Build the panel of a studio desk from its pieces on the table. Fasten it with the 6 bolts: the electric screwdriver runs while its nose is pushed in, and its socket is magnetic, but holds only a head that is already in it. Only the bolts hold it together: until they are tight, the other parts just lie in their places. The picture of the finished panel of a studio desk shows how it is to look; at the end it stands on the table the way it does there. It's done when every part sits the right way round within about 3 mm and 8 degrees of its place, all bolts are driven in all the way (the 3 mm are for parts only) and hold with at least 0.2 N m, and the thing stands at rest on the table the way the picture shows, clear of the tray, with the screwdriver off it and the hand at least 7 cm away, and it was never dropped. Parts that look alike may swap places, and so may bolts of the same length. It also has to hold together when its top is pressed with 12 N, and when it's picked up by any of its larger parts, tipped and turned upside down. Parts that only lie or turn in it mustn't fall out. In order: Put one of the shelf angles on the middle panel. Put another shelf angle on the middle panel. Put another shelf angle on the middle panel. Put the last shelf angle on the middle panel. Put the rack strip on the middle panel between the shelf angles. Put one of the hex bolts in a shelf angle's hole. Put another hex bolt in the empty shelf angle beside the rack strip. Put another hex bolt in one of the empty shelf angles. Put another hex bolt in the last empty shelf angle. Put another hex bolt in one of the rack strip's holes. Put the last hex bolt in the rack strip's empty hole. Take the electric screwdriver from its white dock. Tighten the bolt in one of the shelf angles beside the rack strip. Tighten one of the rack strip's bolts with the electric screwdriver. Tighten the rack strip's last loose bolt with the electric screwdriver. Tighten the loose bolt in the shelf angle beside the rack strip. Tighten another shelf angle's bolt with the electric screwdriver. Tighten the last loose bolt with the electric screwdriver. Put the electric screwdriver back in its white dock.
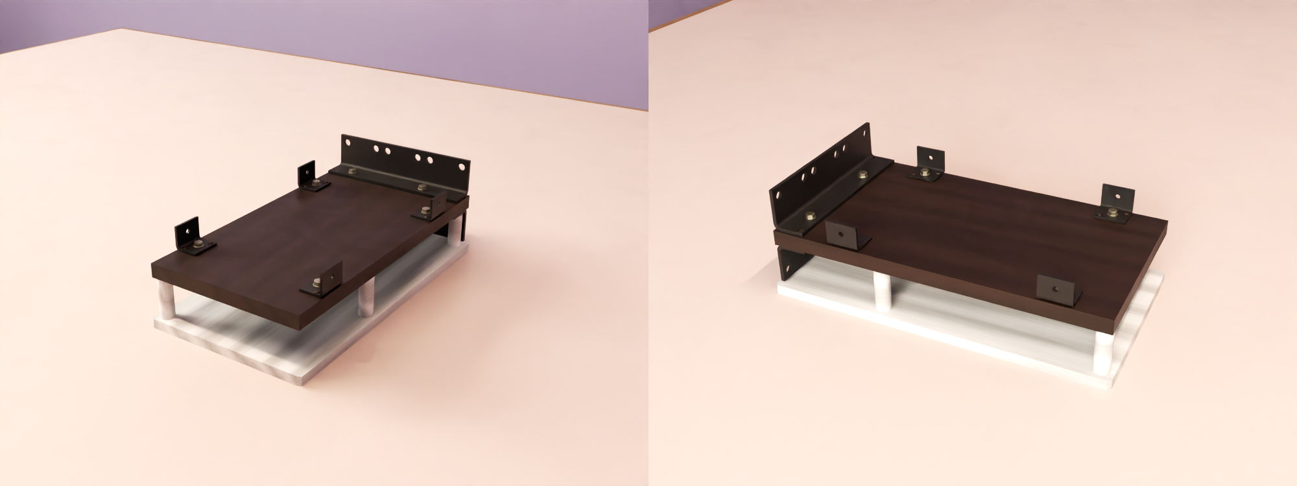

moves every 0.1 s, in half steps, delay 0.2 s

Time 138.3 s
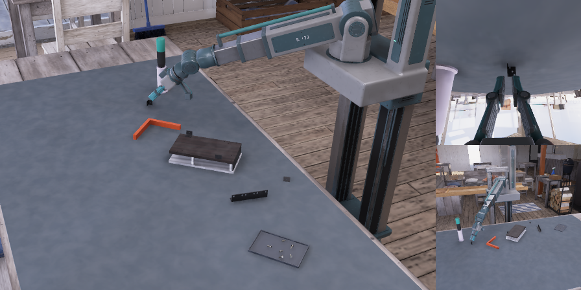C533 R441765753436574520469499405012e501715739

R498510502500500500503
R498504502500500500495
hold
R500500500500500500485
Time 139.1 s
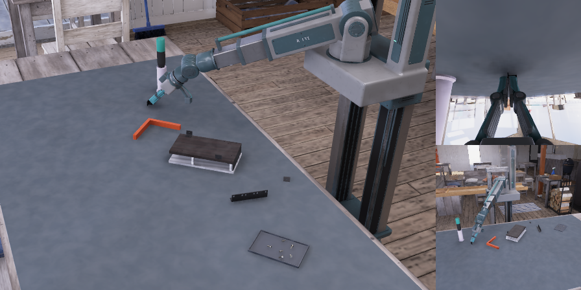C533 R441769753436574520469499405001e500718739

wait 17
R500496500
R500492498
R504486492504494498500
R508480480510488498500
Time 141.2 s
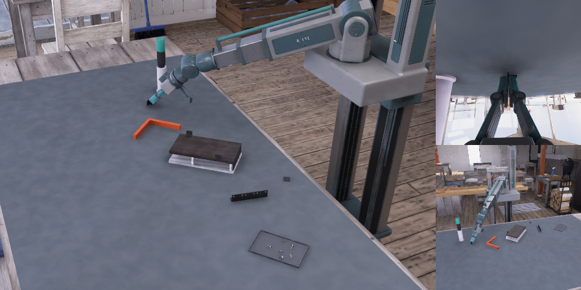C533 R441769753436574520469499405001e500718739

R515476460522474496500
R521474438534462491500
R529474415546448489500
R532472399556438485500
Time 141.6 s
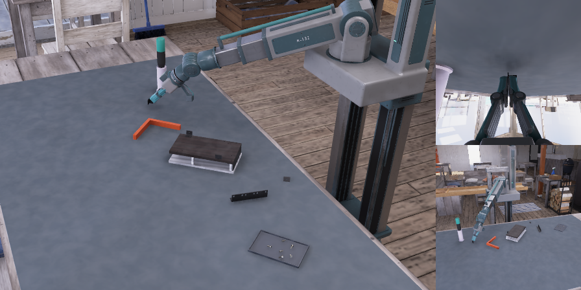C533 R442765749435573520479507403001e502716737

R534470389560432485500
R534470387562430485500
R534470389562430485500
R534470389562432485500
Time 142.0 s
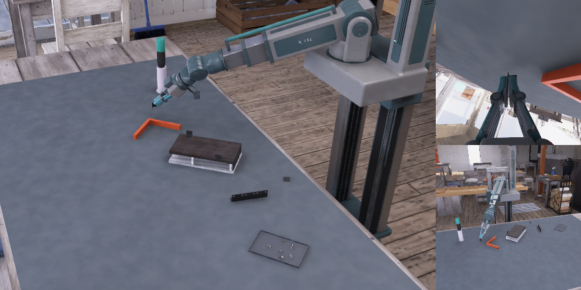C533 R448761731434572520515539409001e508712723

R536472389564432485500
R534472389564432485500
R534474389564432485500
R534478389564432485500
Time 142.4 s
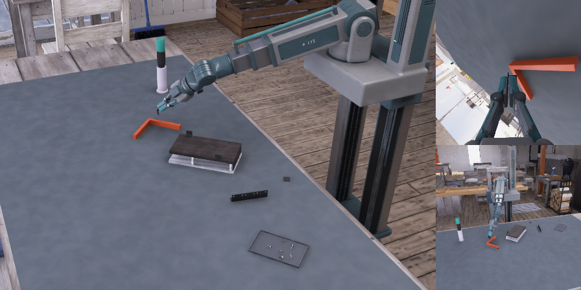C533 R454755712432571520551565444001e514708708

R534486387566432485500
R534494385566432483500
R534498387568432483500
R534498387568432483500
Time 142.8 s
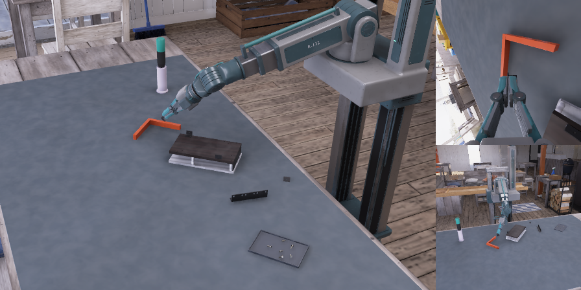C533 R460752693430569520570571497001e521705692

R536498387568432485500
R536500387568432485500
R536498385568432485500
R534498385568434485500
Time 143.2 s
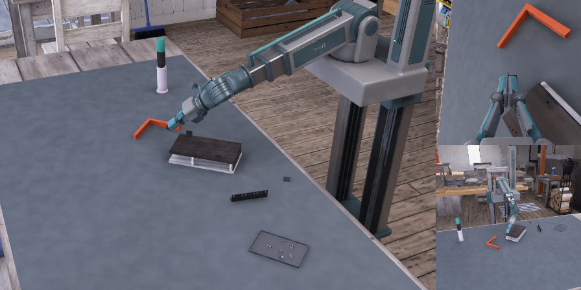C533 R466752673429568519566554552001e526706676

R530500391566438485500
R528506401560444487500
R523512424546456489500
R517518448532470491500
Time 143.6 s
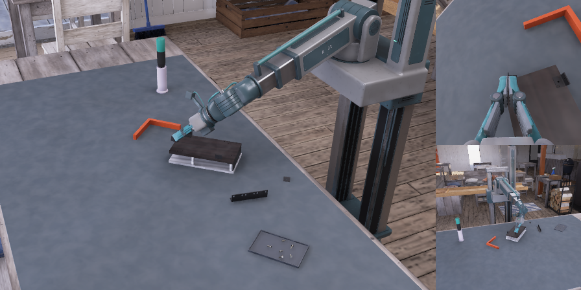C533 R472752653427566519542520589001e531707660

R510518472518482496500
R504516488508492498500
R502510496
hold
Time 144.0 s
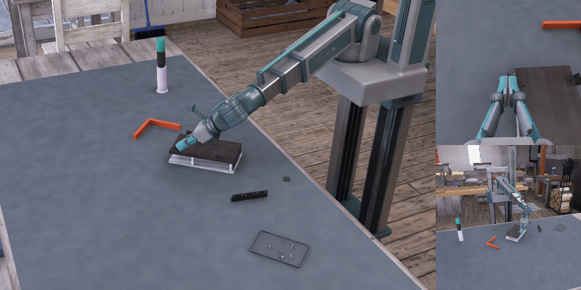C533 R474754645427566518525501597001e533709650

hold
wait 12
R500502504
R502504512
R502504520500500498500
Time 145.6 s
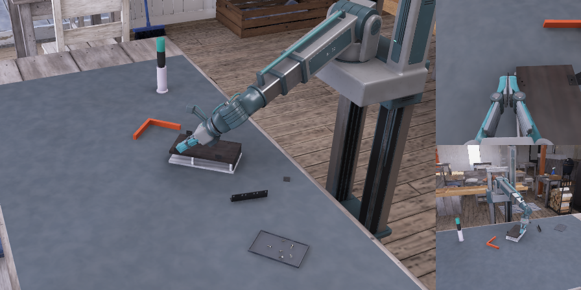C533 R475755645427566518525501597001e533710650

R504506524
R502508524
R502510520500502498500
R500512512
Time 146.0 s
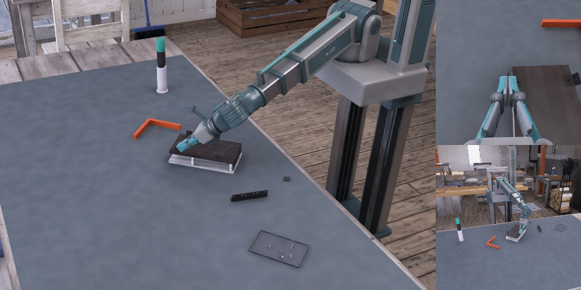C533 R475756647427566518525501597001e534710652

R500510504
R500508500
hold
hold
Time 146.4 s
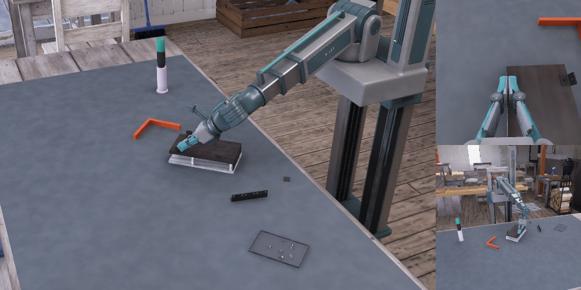C533 R475757650428567519526501597001e534711654

hold
hold
hold
hold
hold
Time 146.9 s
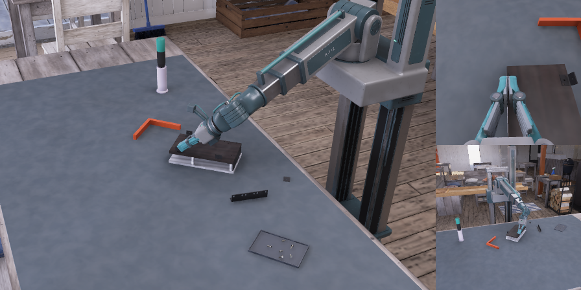C533 R475757649427566519525501597001e534712654

R498506500
R498502498
R498500496
R498500494
R498500492
R502502496
R502502500
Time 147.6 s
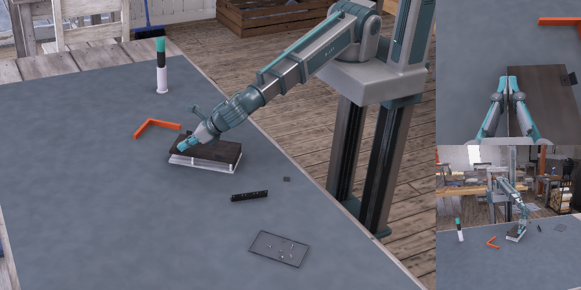C533 R475757649428567519526500597001e533711654

R502502504
R500502506
R498500504
hold
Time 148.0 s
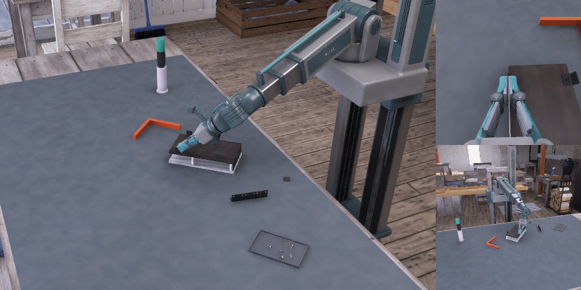C533 R475757649428567519526501597001e534711653

R498502498
hold
R500506498
R502506500
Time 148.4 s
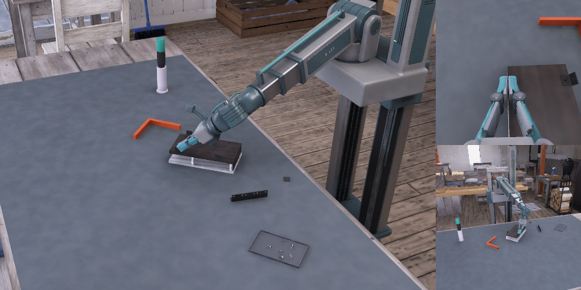C533 R475757649428567519526500597001e533711654

hold
R500506502
hold
hold
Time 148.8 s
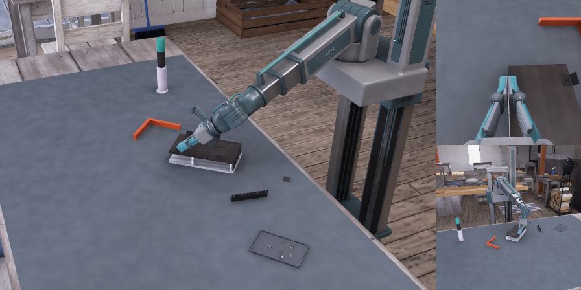C533 R475758649428566519526501597001e534712653

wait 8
R500504502
R500502500
R500500500
R502500504
R504500506
R502502506
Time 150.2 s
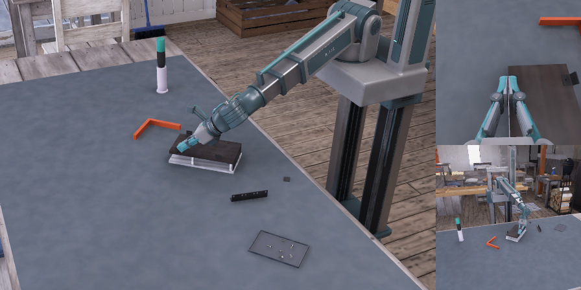C533 R475758649428567519526501597001e533712653

R498502502
R496502498
R496502496
R500502496
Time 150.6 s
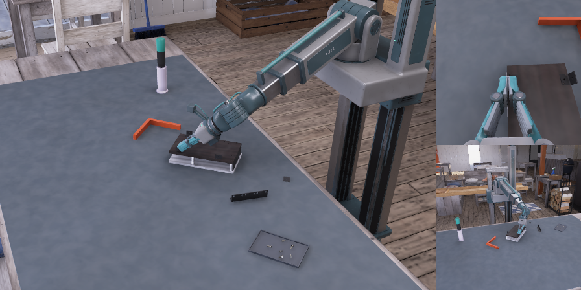C533 R475757649428567519526501597001e534711654

R504500496
R504500500
hold
R500504502
